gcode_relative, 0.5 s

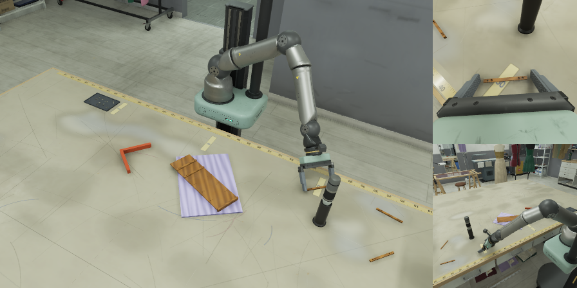R 375 619 16, 52 47 -71, 67 -74 0, 110. Base. Camera 1446 676 1030, -69 -33 -65, -47 88 5

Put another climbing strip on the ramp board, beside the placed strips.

G91 G1 X-0.1 Y-0.7 Z5.0 A0.0 B0.0 C0.0 S88.0
